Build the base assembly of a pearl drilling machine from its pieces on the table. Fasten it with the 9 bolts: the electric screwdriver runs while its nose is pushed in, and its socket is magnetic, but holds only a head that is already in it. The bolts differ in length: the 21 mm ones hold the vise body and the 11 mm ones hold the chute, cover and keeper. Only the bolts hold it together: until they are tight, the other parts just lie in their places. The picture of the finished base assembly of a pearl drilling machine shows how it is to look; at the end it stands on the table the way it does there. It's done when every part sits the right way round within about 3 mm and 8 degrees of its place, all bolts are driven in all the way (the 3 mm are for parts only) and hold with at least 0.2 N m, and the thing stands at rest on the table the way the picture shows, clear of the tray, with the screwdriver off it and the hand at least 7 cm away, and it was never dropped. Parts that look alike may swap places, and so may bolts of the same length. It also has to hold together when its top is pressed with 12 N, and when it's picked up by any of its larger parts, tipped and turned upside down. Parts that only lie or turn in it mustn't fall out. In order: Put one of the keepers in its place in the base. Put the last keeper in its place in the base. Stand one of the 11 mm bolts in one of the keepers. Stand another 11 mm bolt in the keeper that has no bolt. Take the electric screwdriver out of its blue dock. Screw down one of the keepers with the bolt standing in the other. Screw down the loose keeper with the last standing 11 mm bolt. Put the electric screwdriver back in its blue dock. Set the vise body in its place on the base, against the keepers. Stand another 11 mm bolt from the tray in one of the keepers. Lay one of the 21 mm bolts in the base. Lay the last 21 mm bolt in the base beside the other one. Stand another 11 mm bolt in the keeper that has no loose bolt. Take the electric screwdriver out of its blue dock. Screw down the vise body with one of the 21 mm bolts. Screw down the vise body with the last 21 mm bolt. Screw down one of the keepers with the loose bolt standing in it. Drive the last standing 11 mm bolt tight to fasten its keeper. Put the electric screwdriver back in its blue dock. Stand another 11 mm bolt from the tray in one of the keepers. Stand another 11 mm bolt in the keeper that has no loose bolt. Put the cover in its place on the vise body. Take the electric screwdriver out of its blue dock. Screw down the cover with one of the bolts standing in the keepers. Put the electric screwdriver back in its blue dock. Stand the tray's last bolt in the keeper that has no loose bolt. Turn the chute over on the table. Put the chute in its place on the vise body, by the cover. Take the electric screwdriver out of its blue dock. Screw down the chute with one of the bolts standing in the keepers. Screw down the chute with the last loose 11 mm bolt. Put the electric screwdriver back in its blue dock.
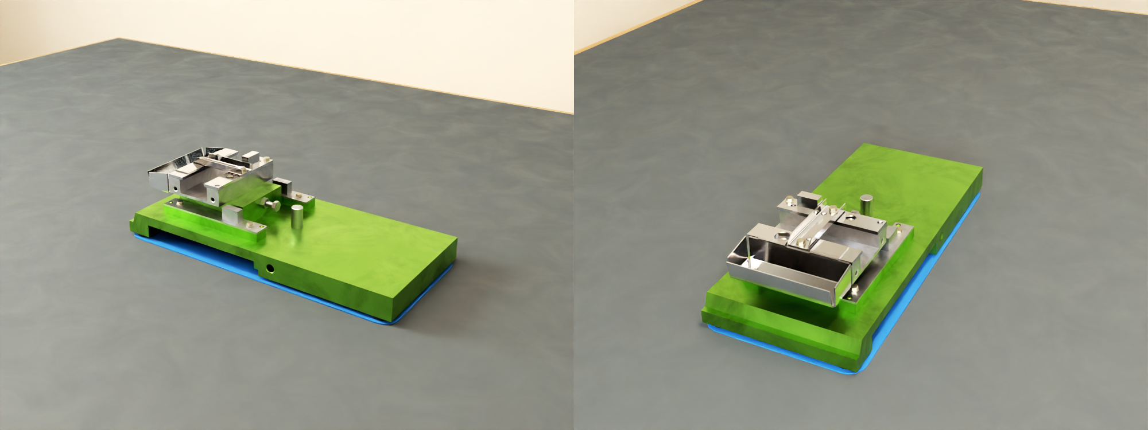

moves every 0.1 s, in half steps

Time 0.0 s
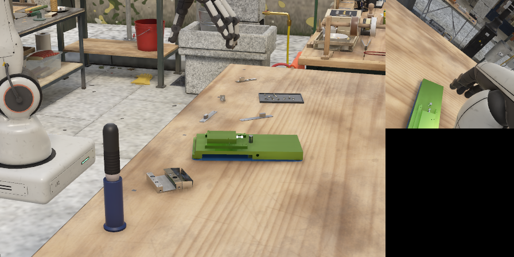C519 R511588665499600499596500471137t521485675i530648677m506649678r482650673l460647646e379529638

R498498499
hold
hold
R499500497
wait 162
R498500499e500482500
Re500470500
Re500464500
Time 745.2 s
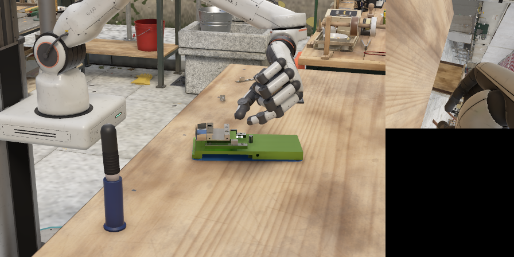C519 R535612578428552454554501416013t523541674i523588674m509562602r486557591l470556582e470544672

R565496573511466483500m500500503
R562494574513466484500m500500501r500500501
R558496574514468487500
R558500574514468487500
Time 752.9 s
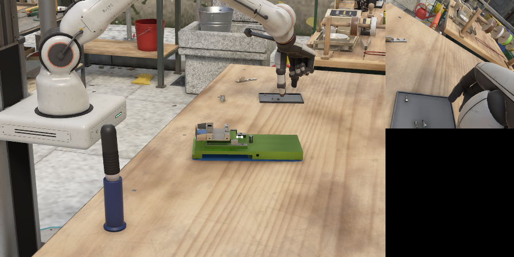C519 R585650768505600506553492585047t522519677i522613678m509562605r486557594l470556585e476546712

R488506529515500491500
R489516521510502496500
R494516510
R497508503503500499500
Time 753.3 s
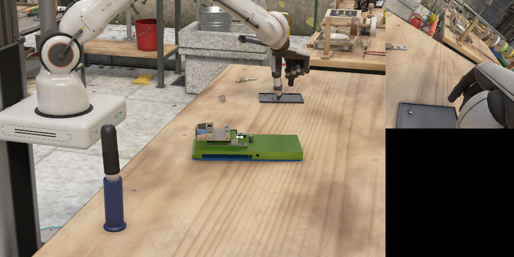C519 R583653774509599513553484583047t522519677i522613678m509562605r486557594l470556585e475546713

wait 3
R498498499
hold
hold
R496498500
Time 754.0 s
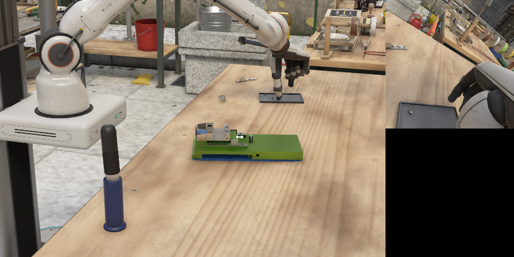C519 R583653774510599514553483583047t522519677i522613678m509562605r486557594l470556585e475546713

R494500504
R492500508
R493502506
R495502502
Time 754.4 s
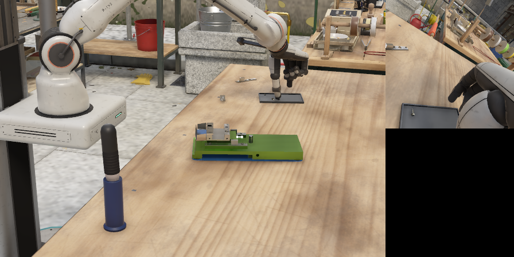C519 R582654775510599514553483583047t522519677i522613678m509562605r486557594l470556585e475546714

R497502501
R498502499
R498504499
hold
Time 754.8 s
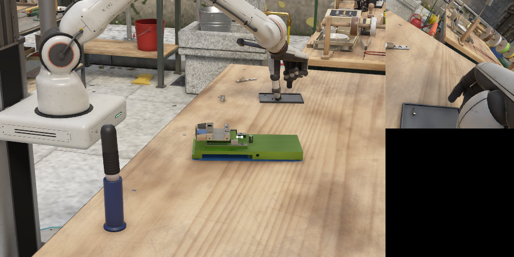C519 R582655775510599514553483583047t522519677i522613678m509562605r486557594l470556585e476546714

R498498499
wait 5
Rt499501500
hold
hold
hold
R499498502
R500498504
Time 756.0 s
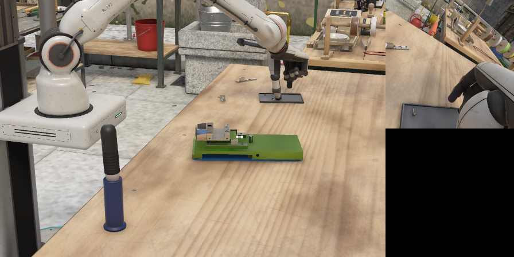C519 R582655776510599514553483583046t521520677i522613678m509562605r486557594l470556585e476546714

R502498505
R504498506
R502498505
hold
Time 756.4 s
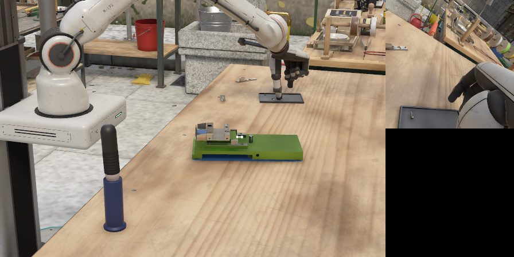C519 R583655777509599514553483583046t521520677i522613678m509562605r486557594l470556585e476547715

Rt501500500
hold
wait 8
R498496499t501501499i500498496
R500488496498490499500t501505493i500492486
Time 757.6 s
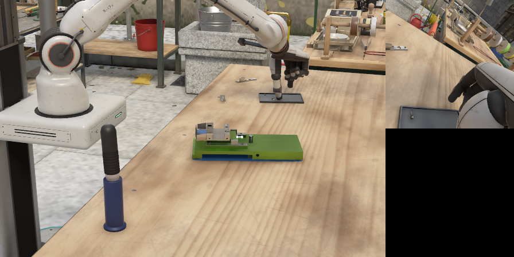C519 R583655777510599514553483583045t521520676i522612677m509562605r486557594l470556585e476547715

R501476492495478502500t501510484i501489479
R500476489492472503500t501508483i502490484
R498486488492468503500t499501492i502491493
R498494488491466505500t501504493i502490499
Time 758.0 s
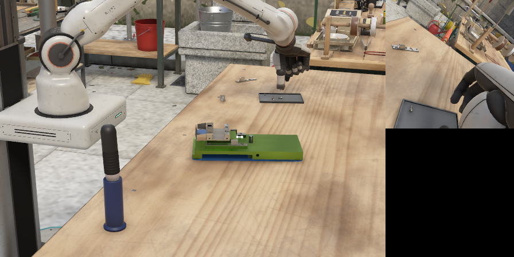C519 R583651775506599510535488593029t523530660i524598657m509562605r486557594l470556585e480552714

R500496489491466505500t502510495i502488500
R499496491490466502500t502511495i501489500
R500498489490466502500t501508499i500495500
R500502489490470502500t500506500i500496500
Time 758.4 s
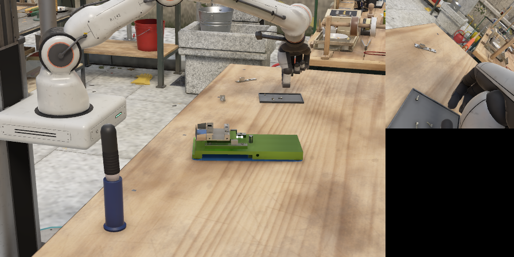C519 R583651773502600504510496599012t524541655i525585657m509562605r486557594l470556585e486562715

R499510487493474501500t500508500i500498500
R499506493496484500500t500499499i500498499
R498502495497494501500t501505497i502491496m500500498r500501498l501500498
Rt502513494i503484492m500500495r500500496l501500496
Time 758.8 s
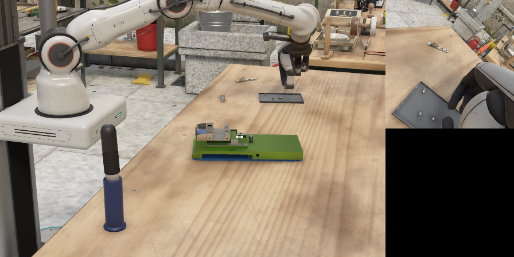C519 R583652771502600500497500600006t524545654i526582656m509561604r486557593l470556584e490570715

Rt503521491i504480489r500500496
Rt502515494i502490494m500500495r500500496l501501496
Rt499496504i498512506m500500503r500500503l500500503
Rt499495504m500500503r500500503l500500503
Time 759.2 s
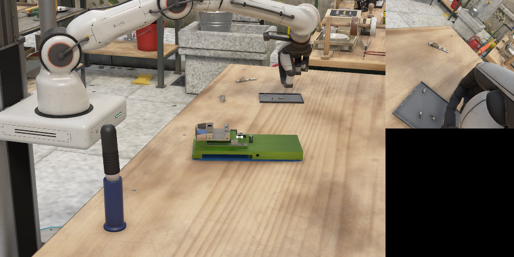C519 R583653771501600500497500600000t526556651i528573652m509561600r486557589l470556580e490570715

Rl500499503
Rt499497502m500500503r500500502l500500502
Rm500500503
hold
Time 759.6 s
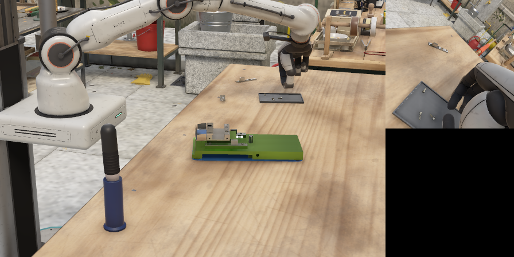C519 R583653771501600500497500600001t524550655i526583657m509561605r486557594l470556585e490570715

hold
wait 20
R496498498500502500500
R490506498500512500500
R482516497500522500500
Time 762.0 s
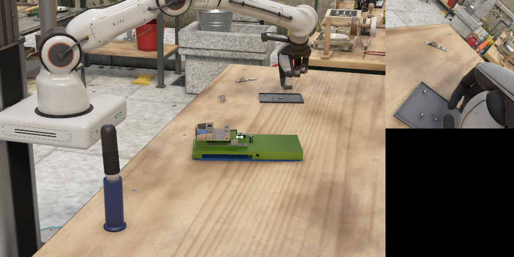C519 R582654771501600500503500600001t524550655i526583657m509561605r486557594l470556585e489568715

R481516494500530500500
R487514495500532500500
R489512495500532500500
R489514495500530500500
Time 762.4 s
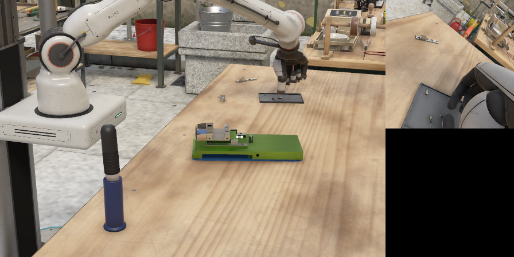C519 R580658770500600500524500597001t524550655i526583657m509561605r486557594l470556585e483557715

R493514497499520497500
R494516498499510497500
hold
R498500499
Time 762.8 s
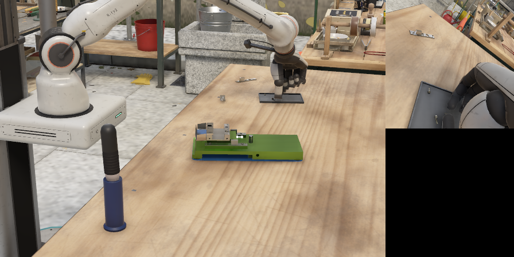C519 R579661769500600499534501594001t524550655i526583657m509561605r486557594l470556585e481554715

R498496499
hold
R498498499
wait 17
R496500498
R496502498
